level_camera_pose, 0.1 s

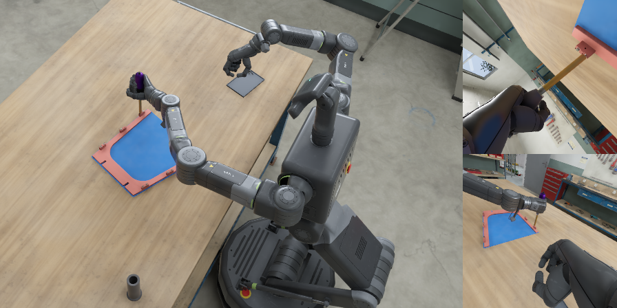R 188 1439 1415, -3 94 -35, -100 0 9, 0, tips 17 36 106, 19 58 108, 7 44 74, -10 40 66, -21 39 60. L -228 1473 1346, -99 9 8, -10 -15 -98, 0, tips 36 -63 103, 20 -35 71, 5 -34 71, -9 -30 67, -21 -29 65. Base. Camera 1631, 10 80 59, 99 -12 0
R547860604497594465400500509000t500500500i500500500m500500500r500500500l500500500 L443868587401509508490485402000t500500500i500500500m500500500r500500500l500500500 B500500500

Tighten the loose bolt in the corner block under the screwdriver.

R547860604497594465400500509001l500499500 L443869586401508508490485402000t499498499i501491486m499491488r499489487l501489482
